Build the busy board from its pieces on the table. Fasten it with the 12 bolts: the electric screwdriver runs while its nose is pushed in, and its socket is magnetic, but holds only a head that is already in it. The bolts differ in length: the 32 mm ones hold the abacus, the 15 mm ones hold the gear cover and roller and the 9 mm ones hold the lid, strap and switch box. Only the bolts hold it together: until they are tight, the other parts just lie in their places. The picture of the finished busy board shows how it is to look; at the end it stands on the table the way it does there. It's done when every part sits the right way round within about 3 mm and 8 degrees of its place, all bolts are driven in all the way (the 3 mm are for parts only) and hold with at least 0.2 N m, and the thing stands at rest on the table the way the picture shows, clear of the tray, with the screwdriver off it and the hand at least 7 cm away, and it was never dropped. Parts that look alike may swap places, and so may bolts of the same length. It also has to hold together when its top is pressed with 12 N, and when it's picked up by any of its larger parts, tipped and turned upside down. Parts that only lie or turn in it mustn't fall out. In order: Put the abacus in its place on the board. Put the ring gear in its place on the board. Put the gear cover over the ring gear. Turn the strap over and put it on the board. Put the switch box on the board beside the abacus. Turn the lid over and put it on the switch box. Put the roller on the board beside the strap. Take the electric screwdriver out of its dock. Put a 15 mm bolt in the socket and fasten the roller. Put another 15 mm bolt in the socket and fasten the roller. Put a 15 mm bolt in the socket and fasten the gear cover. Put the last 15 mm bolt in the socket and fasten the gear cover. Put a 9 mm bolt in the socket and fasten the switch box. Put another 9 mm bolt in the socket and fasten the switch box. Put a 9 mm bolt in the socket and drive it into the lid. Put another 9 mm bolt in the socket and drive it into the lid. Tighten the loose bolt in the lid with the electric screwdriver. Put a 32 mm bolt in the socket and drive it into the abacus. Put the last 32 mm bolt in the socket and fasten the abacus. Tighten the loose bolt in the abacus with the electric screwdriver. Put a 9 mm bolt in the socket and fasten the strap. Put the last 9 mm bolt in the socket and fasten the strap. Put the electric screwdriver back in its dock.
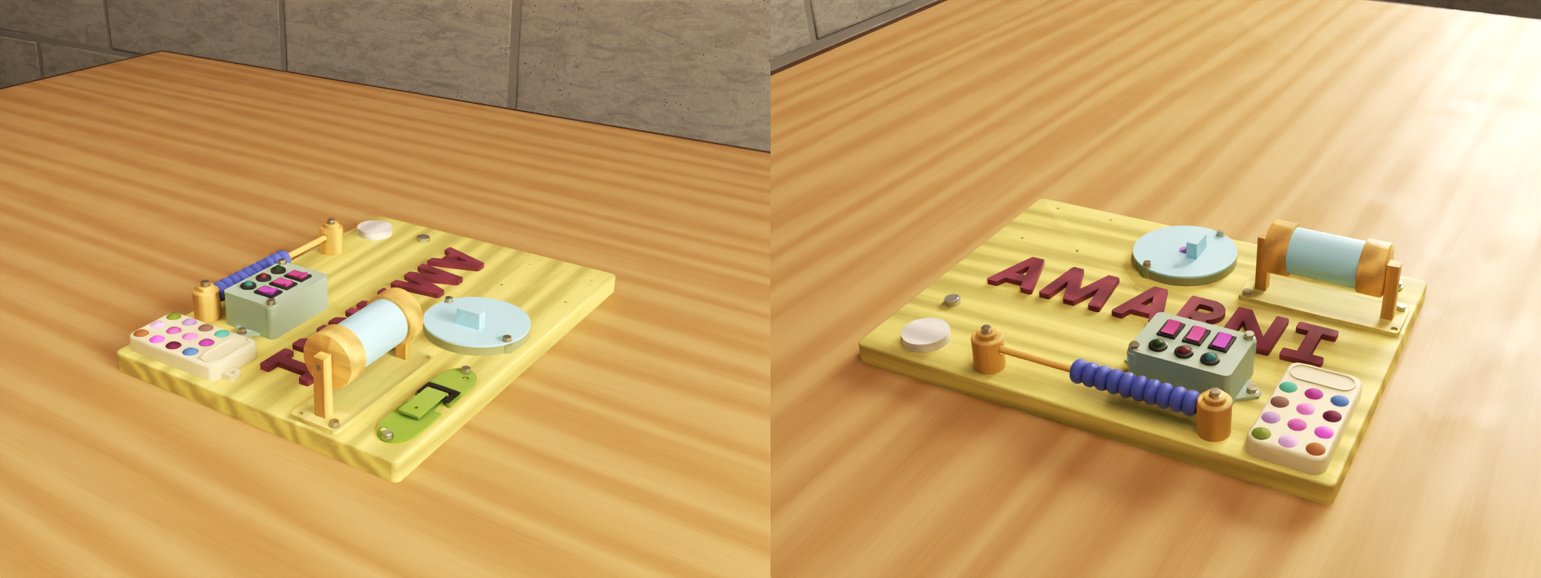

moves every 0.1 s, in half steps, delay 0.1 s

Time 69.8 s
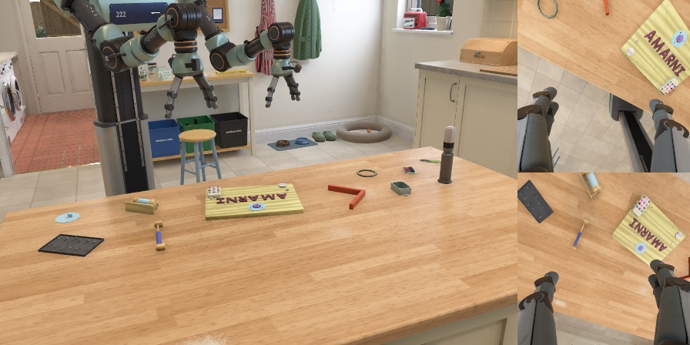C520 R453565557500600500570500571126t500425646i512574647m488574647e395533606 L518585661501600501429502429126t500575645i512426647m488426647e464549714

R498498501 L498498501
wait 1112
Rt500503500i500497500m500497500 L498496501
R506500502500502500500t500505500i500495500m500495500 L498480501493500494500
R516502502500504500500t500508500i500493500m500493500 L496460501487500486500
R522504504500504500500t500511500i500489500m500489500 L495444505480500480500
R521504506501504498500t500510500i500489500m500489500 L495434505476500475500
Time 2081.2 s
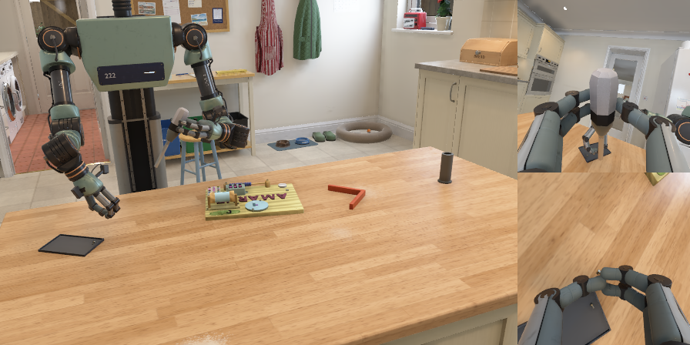C520 R390640548543589513576471442000t500494628i512504630m488504630e339596615 L437584581430464438440482578027t500522644i512477646m488477646e454606692

R525484531536550491500
R523484531536548491500
R523484529537548491500
R521484528539546492500
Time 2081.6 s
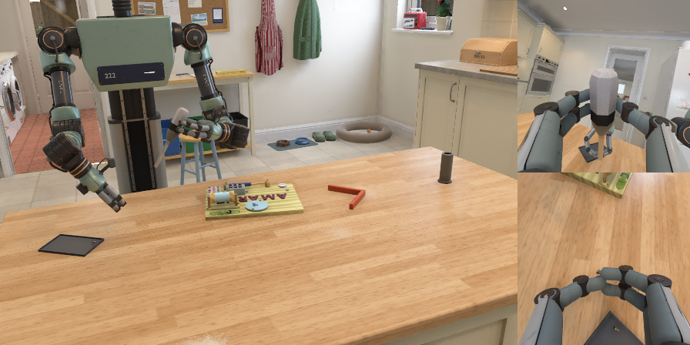C520 R395636554555582517547487412000t500494628i512504630m488504630e338598619 L437584581431464438440482578027t500522644i512477646m488477646e454606692

R523482531541546492500
R522482533543544493500
R524484533545542493500
R525484531547540496500
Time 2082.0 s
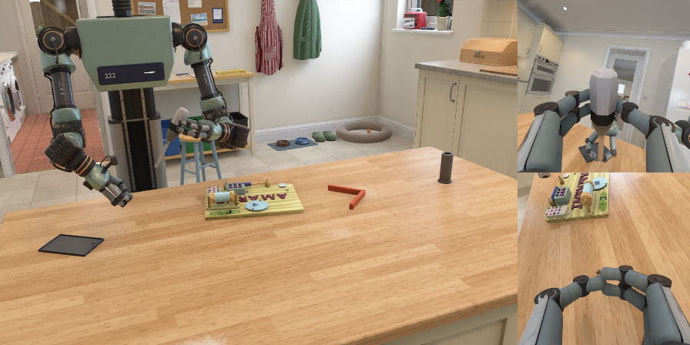C520 R400633560565573521515515402000t500494628i512504630m488504630e337600623 L437584581431464438440482578027t500522644i512477646m488477646e454606692

R525484531549540496500
R524482533549538496500
R522486533547532496500
R518488526538526496500
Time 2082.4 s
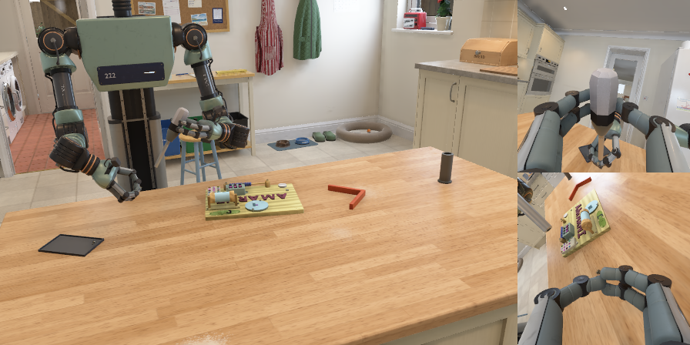C520 R406630567574562526488550414000t500494628i512504630m488504630e337602627 L437584581431464438440482578027t500522644i512477646m488477646e454606692

R512492518525516498500
hold
R499496502502502499500
R498498501
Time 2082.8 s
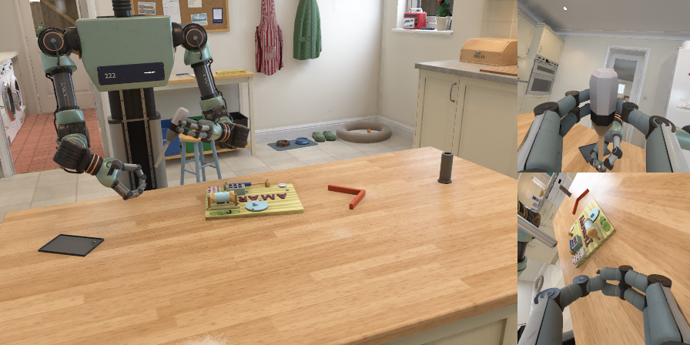C520 R408629570577557528480563425000t500494628i512504630m488504630e337603630 L437584581431464438440482578027t500522644i512477646m488477646e454606692

hold
hold
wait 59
L496500501501494502500
L489510501507484506500
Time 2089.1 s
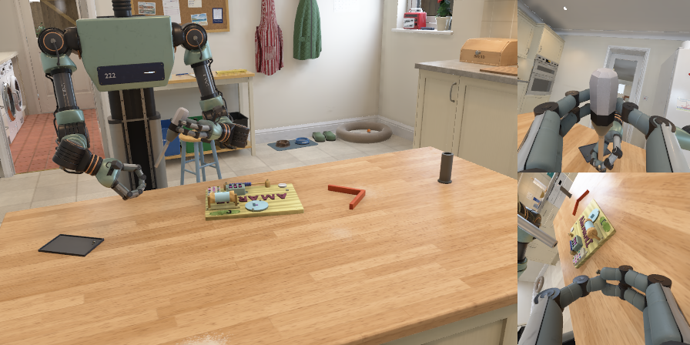C520 R408629570578557527480563425000t500494628i512504630m488504630e337603630 L437584581431464438440482578027t500522644i512477646m488477646e454606692

L484516500512474507500
L482518499514472508500
L482520499514470510500
L482520499514468510500
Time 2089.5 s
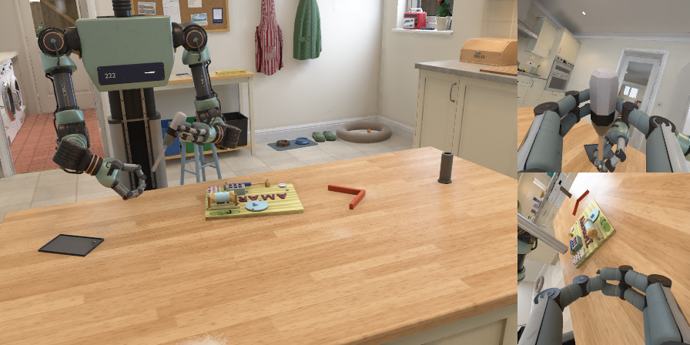C520 R408629570578557527480563425000t500494628i512504630m488504630e337603630 L435587580444467424429473565027t500522644i512477646m488477646e445608700

L482520497512474509500
L484520498509484506500
L488516499503492503500
L494508500
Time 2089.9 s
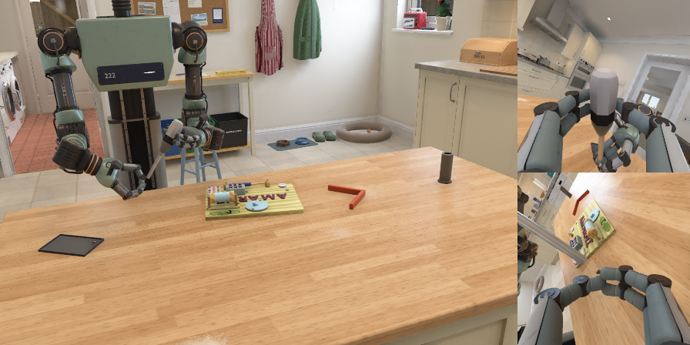C520 R408629570578557527481563425000t500494628i512504630m488504630e337603630 L431592578461471413421463548027t500522644i512477646m488477646e430607705

hold
L499496502500500500500
hold
hold
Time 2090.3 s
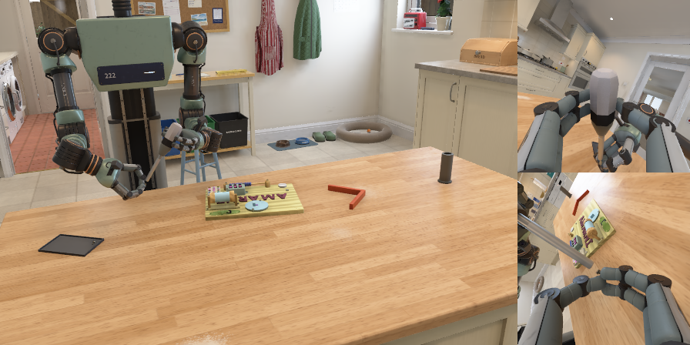C520 R408629570578557527480563425000t500494628i512504630m488504630e337603630 L431594578462471412420462546027t500522644i512477646m488477646e428607705

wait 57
L499498504
hold
L497500505
R499496502 L497500505
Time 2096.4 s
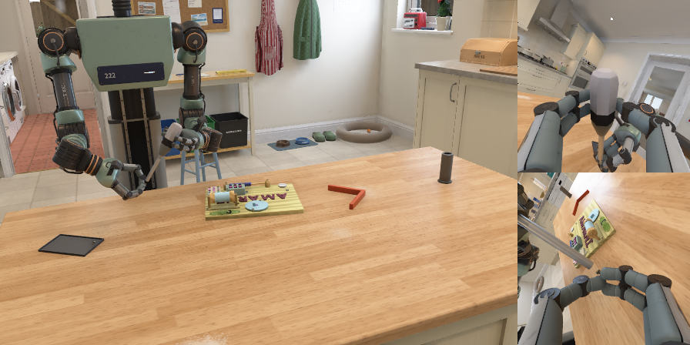C520 R408629570578557527480563425000t500494628i512504630m488504630e337603630 L431594578462471412420462546027t500522644i512477646m488477646e428607705

L499500504
L499500504
L497502503
L496502501
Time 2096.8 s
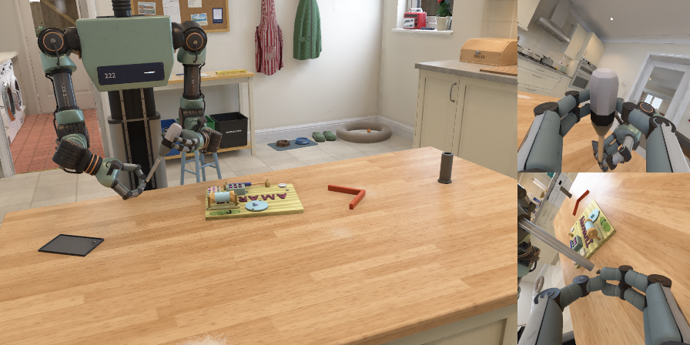C520 R408629570578557527480563425000t500494628i512504630m488504630e337603630 L431595579462471412420462546027t500522644i512477646m488477646e428607706

L496502501
L496500501
L498500501
L498500501
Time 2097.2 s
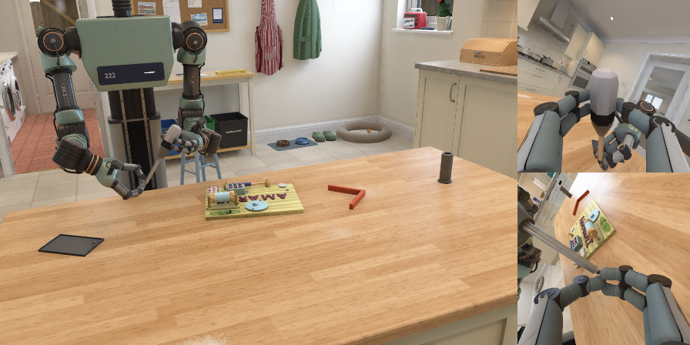C520 R408629570578557527480563425000t500494628i512504630m488504630e337603630 L430596579462471412420462546027t500522644i512477646m488477646e427607705

L498500501
L496500501
L496500501
Ri500498500 L498500501
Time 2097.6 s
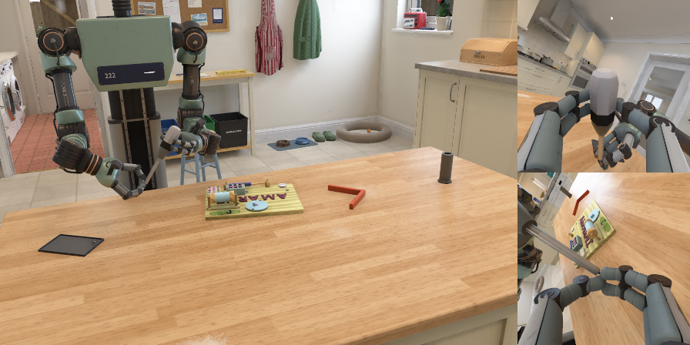C520 R408629570578557527480563425000t500494628i512504630m488504630e337603630 L429596578462471412420462546027t500522644i512477646m488477646e426607705

L498500501
L498500501
L498500501
R499498502m500498499
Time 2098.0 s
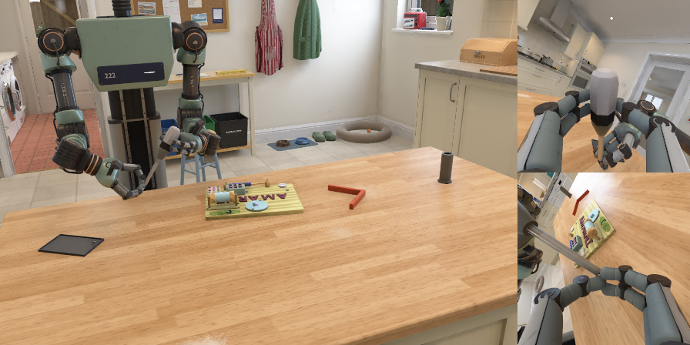C520 R408629570578557527480563425000t500494628i512504630m488504630e337603630 L429597578462471412420462546027t500522644i512477646m488477646e426607705

L499498502
L501494502
L503490503
Rt500502499 L503488505
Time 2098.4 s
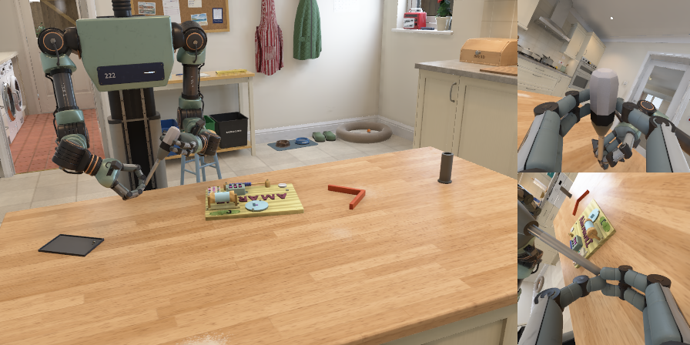C520 R408629570578557527481563425000t500494628i512504630m488504630e337603630 L429597578462471412420462546027t500522644i512477646m488477646e426607705

L503490505
hold
R499498502
hold
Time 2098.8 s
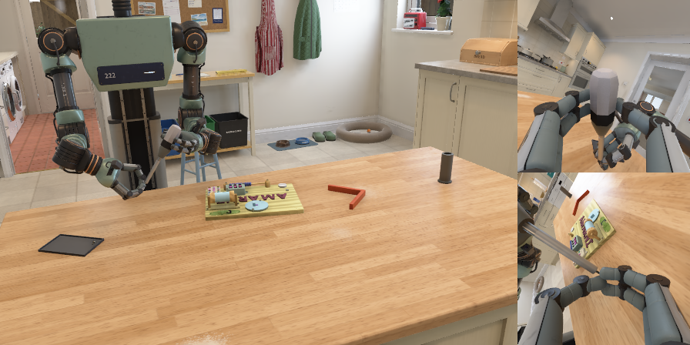C520 R408629570578557527480563425000t500495628i512503630m488504630e337603630 L430596579462471412420462546027t500522644i512477646m488477646e427607705

Rt500502499i500499499
Ri500498499m500498499
Rt500503499m500497499
hold
hold
Ri500498499
hold
hold
Rt500501499
hold
hold
Rm500498499
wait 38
Rt500501500i500499499
R498500501t500498501i500503500m500502500 L499496502
R496502499t500492501i500509500m500508500 L503492503
R494506498t500488502i500512501m500511501 L512482503501502498500
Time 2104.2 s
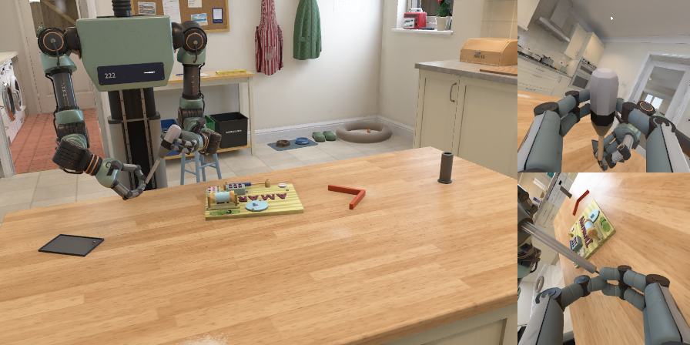C520 R408630570578557527481563425000t500495629i512504630m488505630e337603630 L430596579462471412420462546027t500522644i512477646m488477646e427607705

R494508498t500490501i500510501 L526474503500506492500
L549480496502518476500
Rm500502500 L567490489507528458500
L579498482509534451500
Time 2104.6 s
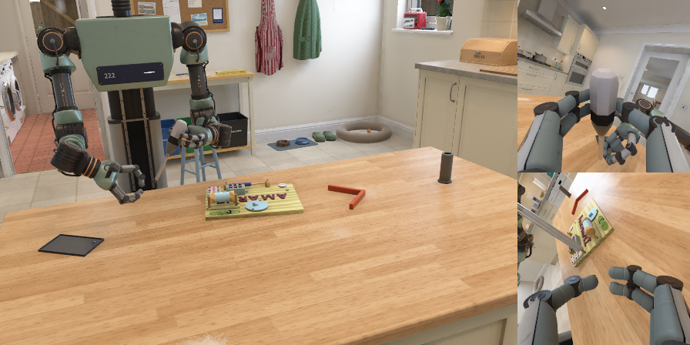C520 R407631569578557527481563425013t500484630i512514631m488514631e336603629 L437592578450479416421472554027t500522644i512477646m488477646e440608705

L578504479509534451500
L574518480507534450500
L562536485508528455500
L536558491505516472500
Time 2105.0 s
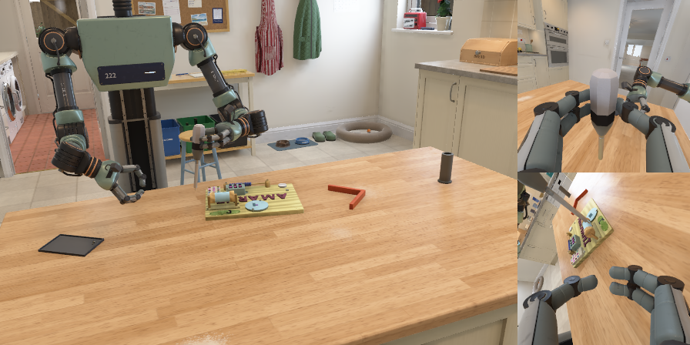C520 R407631569577557527480563425014t500484630i512515631m488515631e336603629 L454597574428507431431496572027t500522644i512477646m488478646e470601691

L514570495501508488500
L500562500
L498540501
L497520503
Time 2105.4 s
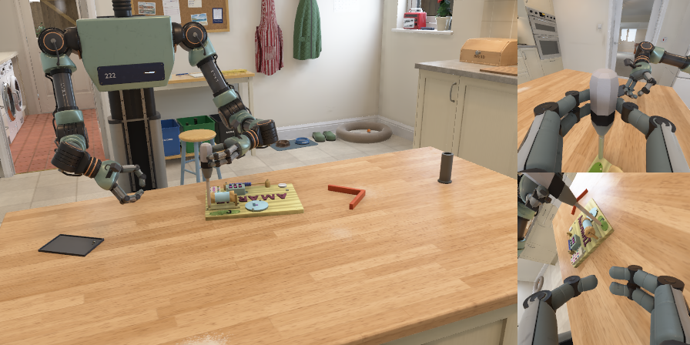C520 R407631569578557527480563425014t500484630i512515631m488515631e336603629 L458611574425514436435501576027t500522644i512477646m488478646e472600684

R498498501
hold
hold
hold
hold
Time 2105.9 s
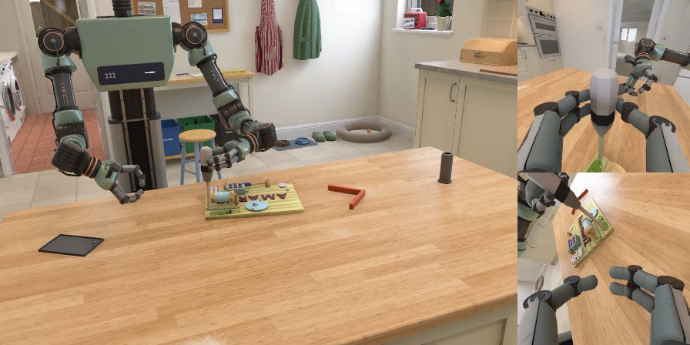C520 R407631569578557527480563425014t500484630i512515631m488515631e336603629 L458613574425515435435501576027t500522644i512477646m488478646e471600684

hold
hold
Li500526490
hold
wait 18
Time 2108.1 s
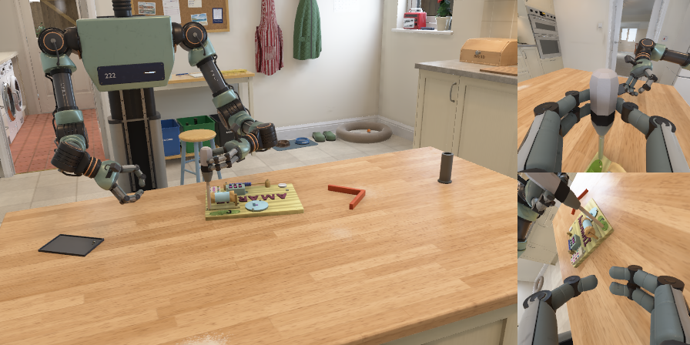C520 R407631569578557527480563425014t500484630i512515631m488515631e336603629 L458613574425515435435501576027t500522644i512477646m488478646e471600684

hold
hold
hold
hold
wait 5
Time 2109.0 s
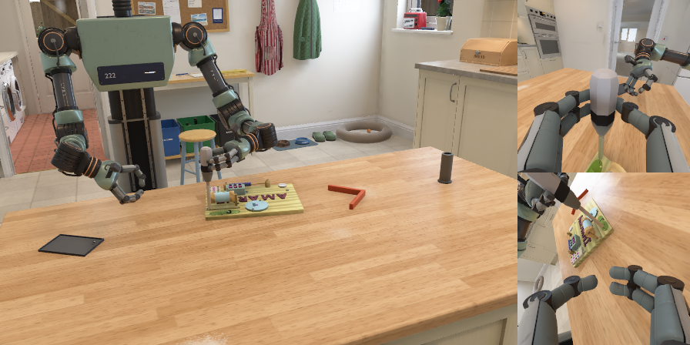C520 R407631569578557527480563425014t500484630i512515631m488515631e336603629 L458613574425515435435501576027t500522644i512477646m488478646e471600684

hold
hold
hold
hold
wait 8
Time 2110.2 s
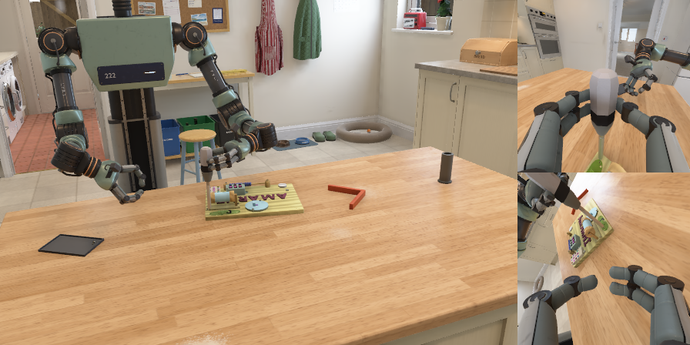C520 R407631569578557527480563425014t500484630i512515631m488515631e336603629 L458613574425515435435501576027t500522644i512477646m488478646e471600684

hold
hold
hold
hold
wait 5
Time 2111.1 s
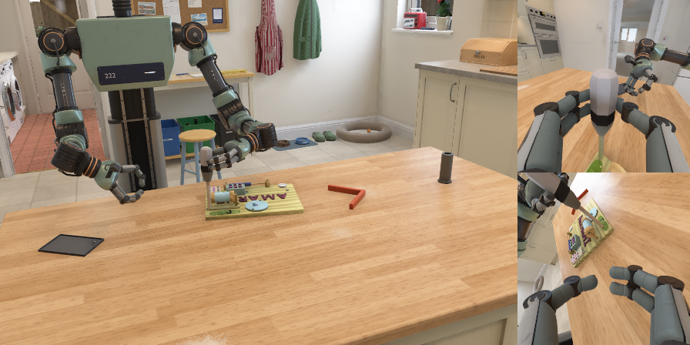C520 R407631569578557527480563425014t500484630i512515631m488515631e336603629 L458613574425515435435501576027t500522644i512477646m488478646e471600684

hold
hold
hold
hold
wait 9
